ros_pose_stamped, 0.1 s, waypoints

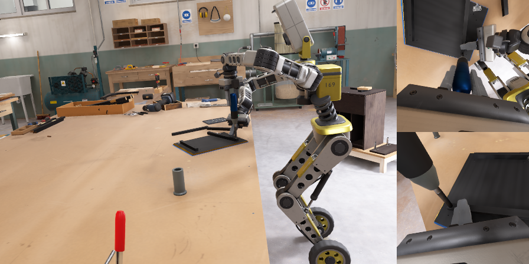R 418 140 37, 36 74 -57, 90 -44 0, 0. L 401 167 205, -3 -2 -100, -78 -63 4, 34. Base. Camera 317 1846 521, 15 -95 -26, -99 -13 -8
right_pose: {position: {x: 0.4176, y: 0.1403, z: 0.0370}, orientation: {x: -0.752, y: -0.469, z: -0.393, w: 0.244}}
right_gripper: {position: 0.0000}
left_pose: {position: {x: 0.4007, y: 0.1672, z: 0.2054}, orientation: {x: 0.902, y: -0.432, z: -0.007, w: 0.017}}
left_gripper: {position: 0.0339}
base: {forward: 0.0000, left: 0.0000, turn_left: 0.000}

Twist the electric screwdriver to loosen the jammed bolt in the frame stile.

right_pose: {position: {x: 0.4167, y: 0.1364, z: 0.0155}, orientation: {x: -0.766, y: -0.470, z: -0.373, w: 0.232}}
left_pose: {position: {x: 0.4013, y: 0.1675, z: 0.2040}, orientation: {x: 0.902, y: -0.432, z: -0.015, w: 0.012}}
left_gripper: {position: 0.0000}
